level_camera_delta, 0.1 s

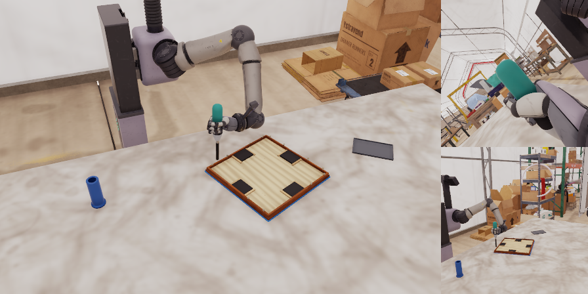R -32 722 1024, -37 -10 -93, -92 -10 37, 0, tips 30 49 89, 16 28 65, 5 26 64, -7 23 60. Base. Camera 914, 0 61 79, 100 0 0

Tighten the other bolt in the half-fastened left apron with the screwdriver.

R527494522501496499500t499511494i500508477m501513483r500512480 B500500500
